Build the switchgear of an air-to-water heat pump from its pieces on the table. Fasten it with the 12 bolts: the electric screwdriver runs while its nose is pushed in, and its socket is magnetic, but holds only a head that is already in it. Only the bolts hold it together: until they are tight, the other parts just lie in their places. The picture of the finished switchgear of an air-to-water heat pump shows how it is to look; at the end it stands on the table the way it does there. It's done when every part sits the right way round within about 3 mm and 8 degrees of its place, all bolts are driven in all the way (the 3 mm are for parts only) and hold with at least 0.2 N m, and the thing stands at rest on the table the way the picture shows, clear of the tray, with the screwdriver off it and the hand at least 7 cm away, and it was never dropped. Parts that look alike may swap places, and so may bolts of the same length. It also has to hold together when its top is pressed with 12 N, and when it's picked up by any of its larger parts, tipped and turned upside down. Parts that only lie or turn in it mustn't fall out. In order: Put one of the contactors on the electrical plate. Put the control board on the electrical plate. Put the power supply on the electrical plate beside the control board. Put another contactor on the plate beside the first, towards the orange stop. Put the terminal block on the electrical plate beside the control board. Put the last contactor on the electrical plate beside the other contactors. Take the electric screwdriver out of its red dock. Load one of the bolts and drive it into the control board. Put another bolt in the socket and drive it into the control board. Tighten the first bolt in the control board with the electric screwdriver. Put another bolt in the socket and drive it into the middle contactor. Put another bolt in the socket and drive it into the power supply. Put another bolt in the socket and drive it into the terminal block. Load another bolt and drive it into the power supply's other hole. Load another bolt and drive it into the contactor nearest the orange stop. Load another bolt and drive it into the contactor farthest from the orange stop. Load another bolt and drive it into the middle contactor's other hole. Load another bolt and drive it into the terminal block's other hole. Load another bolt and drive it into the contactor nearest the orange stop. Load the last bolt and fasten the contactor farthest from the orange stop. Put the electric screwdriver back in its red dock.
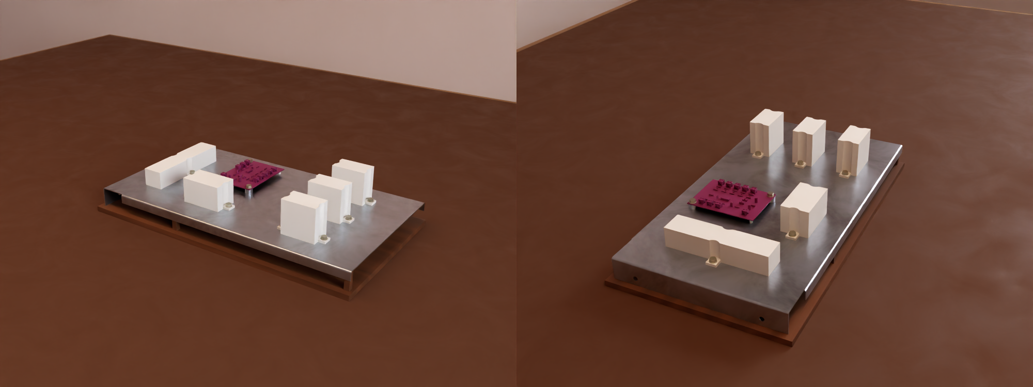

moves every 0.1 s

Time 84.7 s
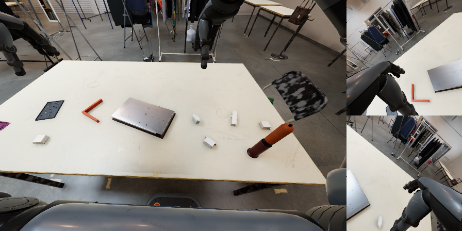C551 R519536341503600500504499600096t517487622i529606624m506607625r482607621e600526293 L401539330502600496498496400096t517513622i529394623m506393625r482393621e376560257

hold
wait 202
R498501499499500502500
R495502497498500505500
R490503496497501508500e502503499
R486504494496502512500
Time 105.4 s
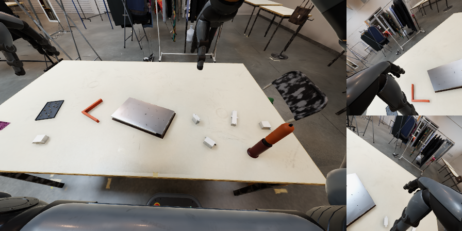C551 R516536340494600497505503600096t517487622i529606624m506607625r482607621e600527293 L401539330502600496498496400096t517513622i529394623m506393625r482393621e376559257

R483504491494502516500e505506498
R479503488491503520500e506507498
R476501485488505524500e506509498
R474498483485506528500e507511497
R472493482482508531500e508512496
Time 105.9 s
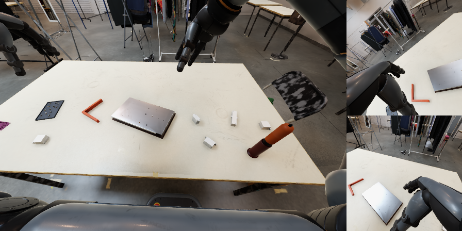C551 R503535332452585479507527596096t517487622i529606623m506607625r482607621e603532292 L401539330502600496498496400096t517513622i529394623m506393625r482393621e376560257

R473487481477510533500e508513496
R474480480472512535500e509514495
R477472483467514537500e509515494
R482466487461516538500e510516493
R489460493456517538500e510517492
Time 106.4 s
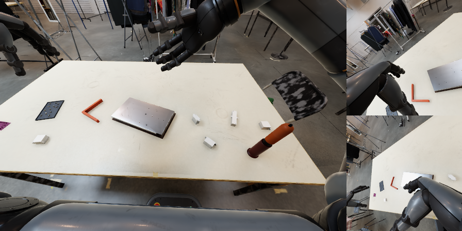C551 R492520326407518467493578562096t517487622i529606623m506607625r482607621e608539289 L401539330502600496498496400096t517513622i529394623m506393625r482393621e376560257

R497455502450518539500e511517491
R506453513444518540500e511518490
R516454524440517540500
R526460535435516541500e510519488
R535467546433515543500
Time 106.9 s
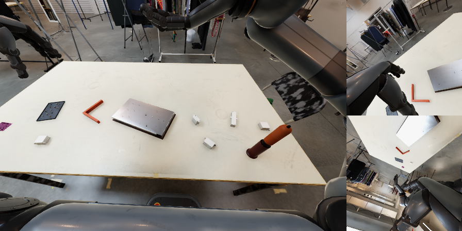C551 R502501340423442527436573476096t517487622i529606623m506607625r482607621e613550284 L401542330502600496498496400096t517513622i529394623m506393625r482393621e376562257

R543478554432515544500
R548494557434513543500
R550507557437513542500
R550521553441514541500
R548534547444515539500e507511490
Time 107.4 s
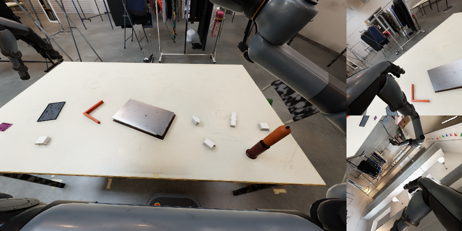C551 R527507367476483596411464472096t517487622i529606623m506607625r482607621e617557277 L401542330502600496498496400096t517513622i529394623m506393625r482393621e376562256

R545544538447515536500
R541553529449516533500e505511492
R538556519452518531500
R534560510455519527500
R530556501460519522500e502504493
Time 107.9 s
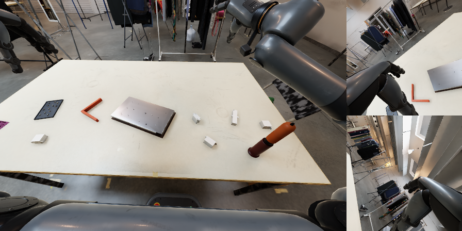C551 R545532376493560580449429549096t517487622i529606623m506607625r482607621e620557272 L401537330502600496498496400096t517513622i529394623m506393625r482393621e376558257

R527553494463518518500e501505494
R524548488466518513500e502503495
R523542483470517509500e502501496
R521534481474515505500e502500497
R519527479477514502500e501499498
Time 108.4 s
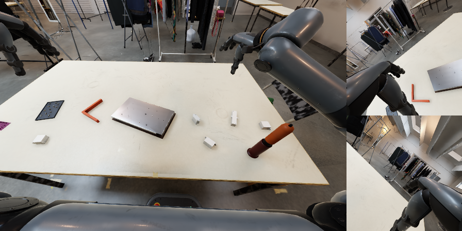C551 R557555368496593537483463591096t517487622i529606623m506607625r482607621e621560269 L401539330502600496498496400096t517513622i529394623m506393625r482393621e376559257

R518522479480512501500
R516517479482510500500e501498499
R514513481484508498500
R512509483487507497500e499500501
R511506485490506498500
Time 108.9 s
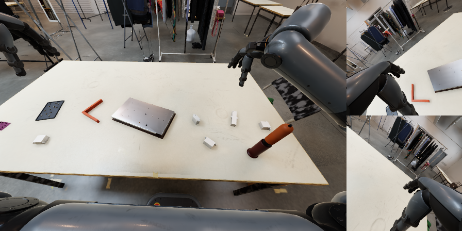C551 R565564358501600509500491600096t517487622i529606623m506607625r482607621e622561268 L401540330502600496498496400096t517513622i529394623m506393625r482393621e376561257

R508506487492504498500
R506504490494503498500e500500501
R504502494496502499500
hold
hold
hold
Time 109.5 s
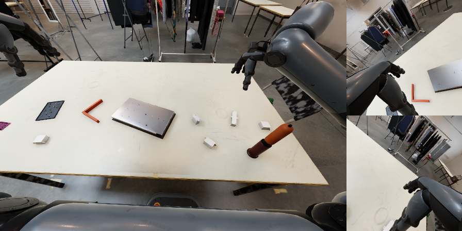C551 R567565354503600501504499600096t517487622i529606623m506607625r482607621e622560268 L401539330502600496498496400096t517513622i529394623m506393625r482393621e376560257

hold
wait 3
R500499499 L500499500
R500495499 L500495500
R500488500e500489502 L500488500
R500481500e500480501 L500481499
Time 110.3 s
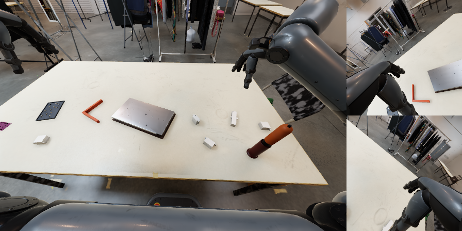C551 R567562354503600501504499600096t517487622i529606623m506607625r482607621e622560268 L401537330502600496498496400096t517513622i529394623m506393625r482393621e376559257

R500475500e499474500 L500475499
R500471500e499470500 L500471499e500471499
R500469500e499468499 L500469500
R500468500e499467499 L500468500
R501468500e499467499 L500468500
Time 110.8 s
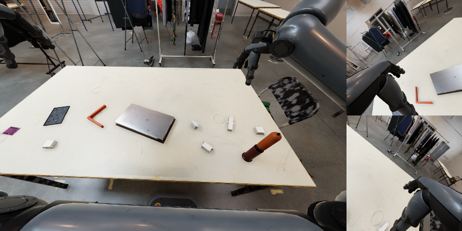C551 R567559355503600501504499600096t517487622i529606623m506607625r482607621e622556269 L401533330502600496498496400096t517513622i529394623m506393625r482393621e376556257

R501470499e498470499 L500470500
R500474499e498474499 L500474500
R500479500e498478499 L500479500
R500486500 L500485500
R500493500e497493500 L500493500
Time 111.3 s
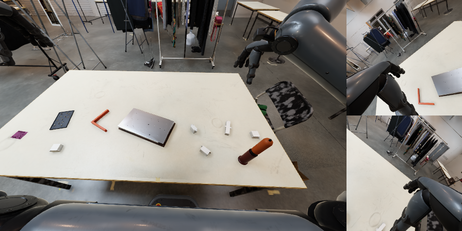C551 R567558354503600501504499600096t517487622i529606623m506607625r482607621e623554269 L401532330502600496498496400096t517513622i529394623m506393625r482393621e376553258

hold
hold
R500501500499500500500
R500499500
hold
hold
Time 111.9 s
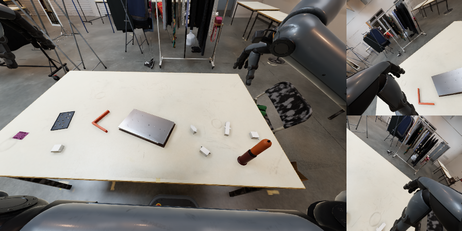C551 R567559354503600500504500600096t517487622i529606623m506607625r482607621e622555269 L401534330502600496498496400096t517513622i529394623m506393625r482393621e376555257

L501499500 B500500498
R503500498500501500500 L503500502500501500500 B500500492
R508500496500502500500 L507500506500502500500 B500500484
R514500493500503500500 L512500509500503500500 B500500475
R518500491500503500500 L516499511500503500500 B500500468
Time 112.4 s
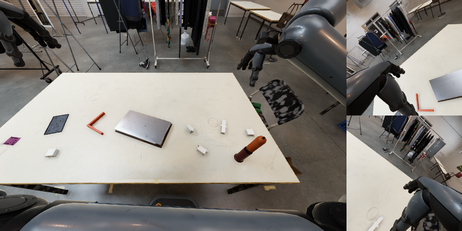C551 R571559352503600500507500600096t517487622i529606623m506607625r482607621e623555267 L405534333502600496495496400096t517513622i529394623m506393625r482393621e376553257

R518500491500503500500 L516499511500503500500 B500500461
R515499491500503500500 L514499509500503500500 B500500456
R513499492500503500500 L512500508501503500500 B500500450
R513500492500503500500 L511500508501503500500e502496507 B500500444
R513500492500503500500e503502489 L512500508500503500500 B500500438
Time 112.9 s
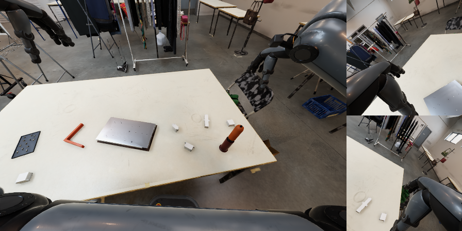C551 R579560348503600500512499599096t517487622i529606623m506607625r482607621e626554260 L411535338502600496489496401096t517513622i529394623m506393625r482393621e376550258

R513500492500503500500 L513499508500502500500e503498510 B500500434
R512501493500502500500e501508494 L512500507500502500500 B500500429
R510499493500502500500 L510499507501502500500e504501510 B500500424
R509500493500502500500 L509500506500502500500 B500500421
R508498494500502499500e500506497 L508499504500502500500e504503511 B500500419
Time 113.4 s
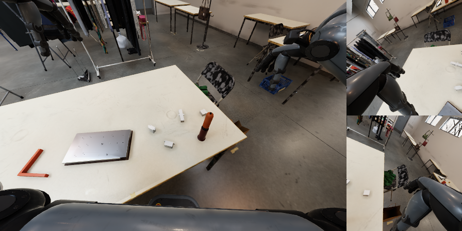C551 R584557345503600500517499599096t517487622i529606623m506607625r482607621e627555257 L417532342501600495485495401096t517513622i529394623m506393625r482393621e377546262

R507498495 L506498503 B500500417
R505501496500501500500e499508500 L505500502501501500500e503506508 B500500415
R503501496 L504501502500501500500 B500500414
R503500498500501500500e498506502 L503500502 B500500415
Le502503504 B500500416
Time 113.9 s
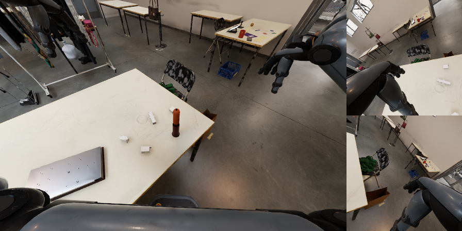C551 R587559343503600500518499598096t517487622i529606623m506607625r482607621e626561257 L419534343501600495484496401096t517513622i529394623m506393625r482393621e378549266

R499499500 B500500416
R498500500 L499500498 B500500418
R497499501 L497499497 B500500421
R495500502500499500500 L495500496500499500500 B500500425
R493499504500498500500 L493500496 B500500428
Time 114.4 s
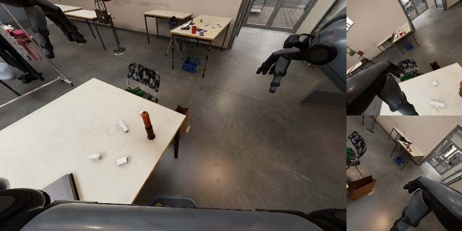C551 R585559344503600500517499598096t517487622i529606623m506607625r482607621e626560258 L417534342502600496484496401096t517513622i529394623m506393625r482393621e379550267

R493499505500498500500 L492500495500498500500 B500500434
R491500506500498500500 L491500494 B500500439
R490500506500498500500 L490500493500498500500 B500500444
R489500507500498500500e499494507 L489499493500497500500e496500490 B500500450
R488500507500497500500 L489499492500497500500 B500500456
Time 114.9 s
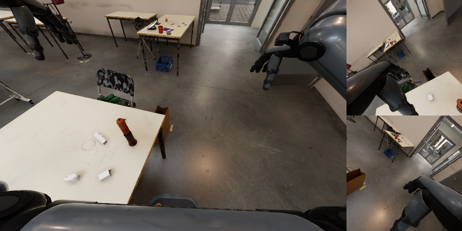C551 R580559348503600500514500599096t517487622i529606623m506607625r482607621e625558260 L412533339502600496489496401096t517513622i529394623m506393625r482393621e378551265

R487499507500497500500e498493508 L488500491500497500500e496501488 B500500463
R486499508500497500500 L487500491500497500500 B500500470
R485500508500497500500e497495510 L486500490500497500500e496503489 B500500477
R484500509500497500500 L486501490500497500500 B500500484
R484499509501497500500 L486500490500497500500e497504491 B500500492
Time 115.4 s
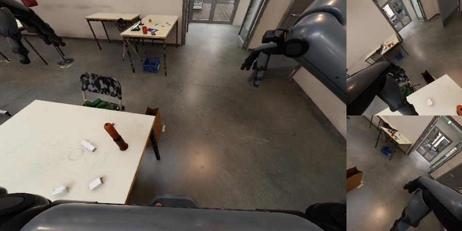C551 R572558352503600500508500600096t517487622i529606623m506607625r482607621e624555265 L406533334502600496494496400096t517513622i529394623m506393625r482393621e377552261

R484499509501496500500e495498512 L486499489500497500500 B497500498
R486500507500497500500 L487500490500497500500 B489500501
R490498503 L491499491500498500500 B478500500
R495499498501499500500e499498502 L495499491e499499495 B466500500
B455500499
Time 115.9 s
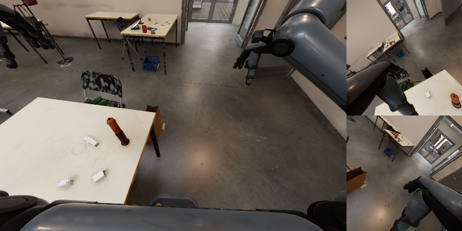C551 R567560354503600500504500600096t517487622i529606623m506607625r482607621e622556271 L401535330503600496498496400096t517513622i529394623m506393625r482393621e376556259

L501498495 B447500499
R501499496 L502499498 B441500499
B437500499
B435500499
B435500499
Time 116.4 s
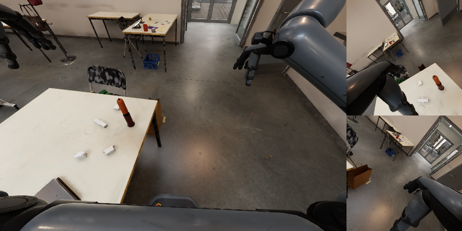C551 R567560354503600501504499600096t517487622i529606623m506607625r482607621e623556272 L401534330502600496498496400096t517513622i529394623m506393625r482393621e376555261

B438500499
L500500500 B443500499
B450500499
R499501504 L499502503 B459500500
R499501503 B470500500
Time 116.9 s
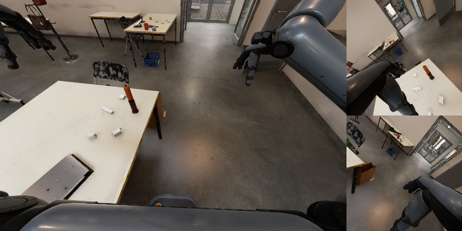C551 R567559355503600501504499600096t517487622i529606623m506607625r482607621e622556271 L401534330502600496498497400096t517513622i529394623m506393625r482393621e376555260

B481500500
B493500500
R499502504 L499501502500499500500 B500500505
R495502507499499500500 L495501499500498500500 B501500514
R487501508499497500500 L489500492499497500500 B500500524
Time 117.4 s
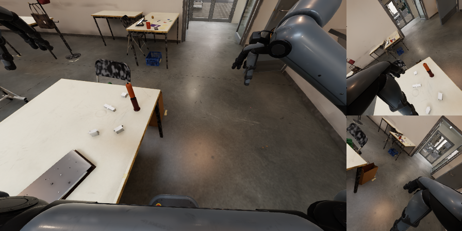C551 R565560355503600500503500600096t517487622i529606623m506607625r482607621e622556268 L399534328502600496500496400096t517513622i529394623m506393625r482393621e376556257

R480498506500496500500 L484499485500496500500 B500500534
R478498506501496500500 L482500483500496500500 B500500542
R479500508500496500500 L484501485500497500500 B500500549
R482500509500496500500 L487500488500497500500 B500500555
R484500507500497500500 L488500489499496500500 B500500562
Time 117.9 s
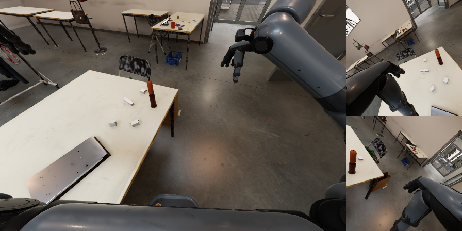C551 R555560360503600500495500600096t517487622i529606623m506607625r482607621e618557275 L392535321503600497507496400096t517513622i529394623m506393625r482393621e377561258

R485500505500497500500 L489499488500497500500e498501491 B500500567
R485499504501497500500 L489499487500497500500 B500500573
R486499504501497500500 L490500488e497499488 B500500577
R488499504500498500500 L491500491500498500500 B500500581
R491500503500498500500 L494499493500498501500e499499491 B500500582
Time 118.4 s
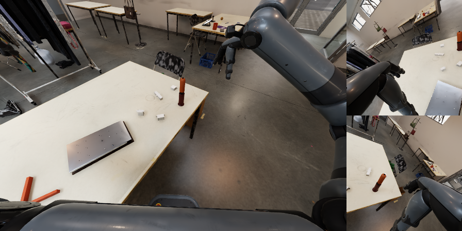C551 R548558362503600500490500600096t517487622i529606623m506607625r482607621e614557281 L387533315503600497511496401096t517513622i529394623m506393625r482393621e376561254

R494499502 L496499495 B500500583
R497500500 L498500496500499500500 B500500583
B500500582
B500500580
R503500499 L502499502 B500500576
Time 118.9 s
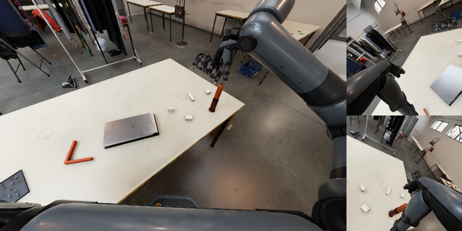C551 R547560362503600501490499599096t517487622i529606623m506607625r482607621e614558282 L386535314503600497513496401096t517513622i529394623m506393625r482393621e376562252

R506500497500501500500 L505499504500501500500 B500500573
R509500496500502500500 L507499506500502500500e500499506 B500500568
R511499496500502500500 L508500507500502500500 B500500561
R513500496500502500500 L509500510500502500500e502500511 B500500554
R515500495500503500500 L511499511500503500500 B500500547
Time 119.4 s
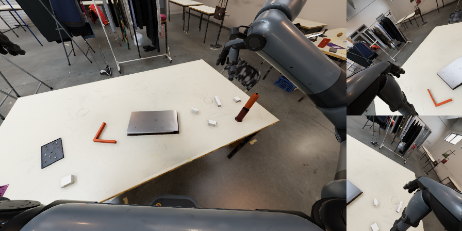C551 R552559361503600501493499600096t517487622i529606623m506607625r482607621e615557280 L390534319503600496509496400096t517513622i529394623m506393625r482393621e376561254

R517501494500503500500 L513500512500504500500e502498510 B500500539
R518500492500503500500 L514500512500503500500 B500500531
R519499492500504500500 L515500513500503500500 B500500522
R520500492500504500500 L515500514500504500500 B500500513
R521500491500504500500 L516500515500505500500
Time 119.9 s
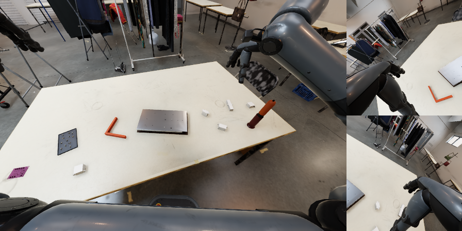C551 R562559357504600501500499600096t517487622i529606623m506607625r482607621e619557274 L397534326503600496502495400096t517513622i529394623m506393625r482393621e376557256

R519500491499504500500 L516499513501504500500
R515500493499503500500 L512499510501503500500
R508500496500502500500 L507500506e501499505
Re502497495
hold
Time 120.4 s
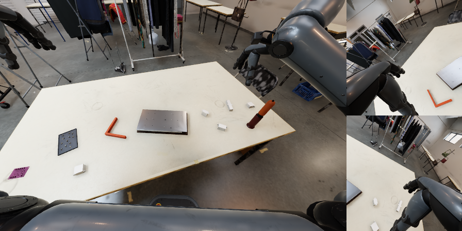C551 R567561354503600501504499600096t517487622i529606623m506607625r482607621e622558269 L401536330503600496498496400096t517513622i529394623m506393625r482393621e376556257

hold
R500502499
hold
hold
hold
hold
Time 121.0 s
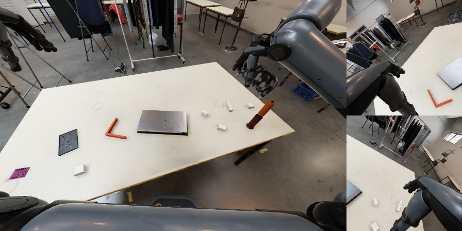C551 R567561354503600500504499600096t517487622i529606623m506607625r482607621e622557269 L401536330503600496498496400096t517513622i529394623m506393625r482393621e376557257

hold
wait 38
Lm500508500r500502501
Lm500530495r502525501
Li500501500m500552475r505554485
Lm500550455r504558459
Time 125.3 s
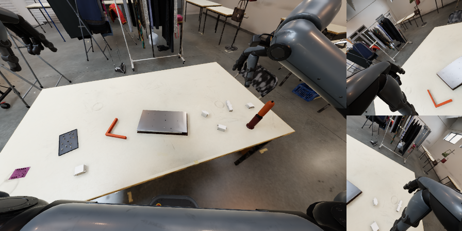C551 R567561354503600500504499600096t517487622i529606623m506607625r482607621e622557269 L401536330503600496498496400080t517513622i529395624m506439608r486437614e376557257

Lm500528459r502536448
Lm500509477
hold
Lr500500495
Lm500500499r500500498
hold
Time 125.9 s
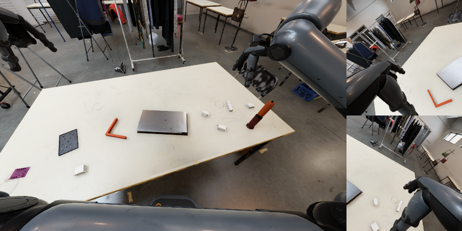C551 R567561354503600500504499600096t517487622i529606623m506607625r482607621e622557269 L401536330503600496498496400071t517513622i529395624m506456575r487460567e376557257

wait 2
L500501500t500497501i499508502
L499504498500501500500t500492502i499513502
L498509495501503501500t500488502i499515501e499508491
L496518490502506502500t500489501i499511500e498515481
L494526485502508502500t500489500i499510500e498522474
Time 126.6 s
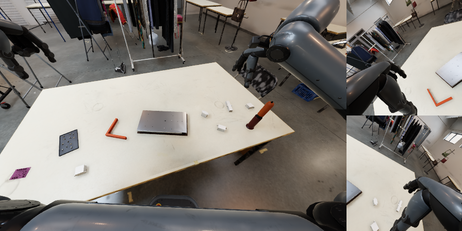C551 R567562354503600500504500600096t517487622i529606623m506607625r482607621e622557268 L400543327500600498492498400049t517500624i527413625m506456575r487460567e376561253

L493534480502510502500t500491500i499510500e500529467
L493538477503512503500t500490500i500504500e503533462
L493541477503513504500t500491500i500504500e508537461
L493543477503513504500t500493500i499509499m500500499r500500499
L493544478503512503500t501480497i498524495m500500497r500500497
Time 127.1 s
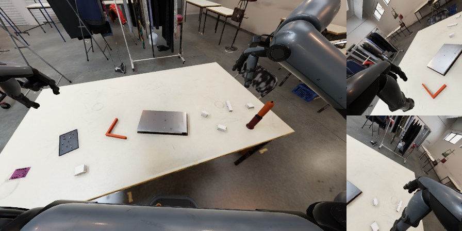C551 R567562354503600500504499600096t517487622i529606623m506607625r482607621e622557269 L395564316495600505470503405028t517486624i526426625m506456574r487460566e379581234

L493545478503513503500t502466491i497534488
L494544477502513504500t500504500i501490501m500500501r500500501
L495543477502513504500
L493542478503513504500
L491543478503513504500
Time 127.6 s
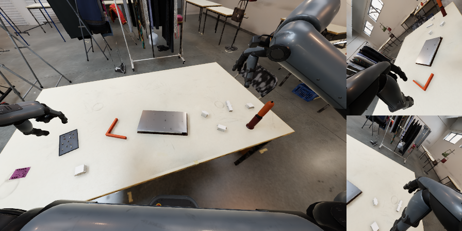C551 R567562354503600500504500600096t517487622i529606623m506607625r482607621e622557269 L390588304490599513448506415030t517485624i526422625m506456574r487460566e395600216

L490544478503513503500
L489545478503513503500
L491545476503513504500
L493544475503513504500
L493543476503513504500
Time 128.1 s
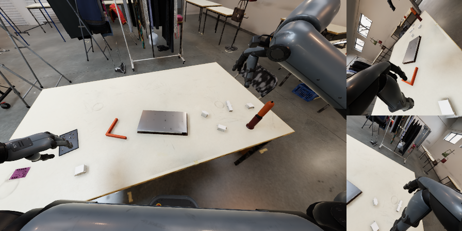C551 R567562354503600500504499600096t517487622i529606623m506607625r482607621e622557269 L385612293487597522428507431031t517486624i526421625m506456575r487460566e413606201

L492543477503513504500
L492543479502512503500
L493542482502510503500
L496539489501507502500
L498534496500503501500
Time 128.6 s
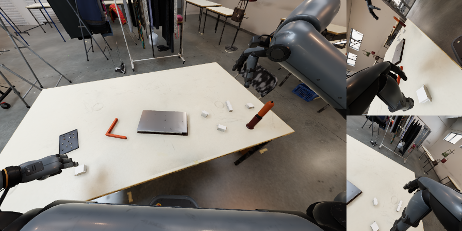C551 R567562354503600500504499600096t517487622i529606623m506607625r482607621e622557269 L382634285487595528417506445031t517486624i526421625m506456575r487460566e423606194

L499524500500501501500
L499515500
hold
L500502500
hold
hold
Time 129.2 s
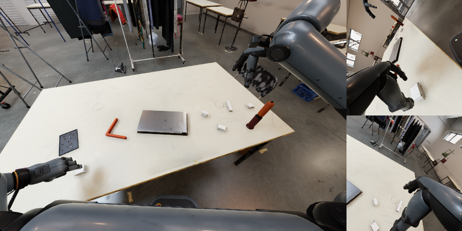C551 R567562354503600500504499600096t517487622i529606623m506607625r482607621e622557269 L382640285487595528417505445031t517486624i526421625m506456575r487460566e424607194

hold
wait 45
L500501500
L501505501502500500500
L501512502504499501500
L501519503505498502500
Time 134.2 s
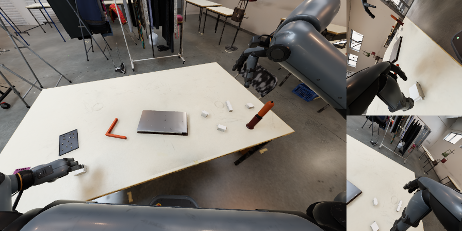C551 R567562354503600500504499600096t517487622i529606623m506607625r482607621e622557269 L382644285486594532417506444031t517486624i526421625m506456575r487460566e426608194

L501523504506498502500e509502496
L500521505e501498494
L499517504
L499512503
L500507502
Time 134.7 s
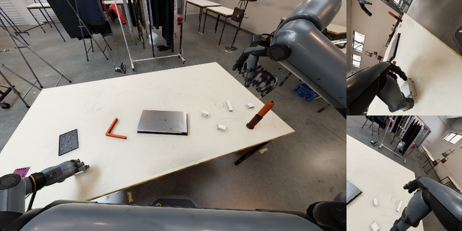C551 R567561354503600500504499600096t517487622i529606623m506607625r482607621e622557269 L382653288484592536418507444031t517486624i526421625m506456575r487460566e428608193

L501503501
hold
hold
Lt500495500i500504500
Lt500494500i500505500
hold
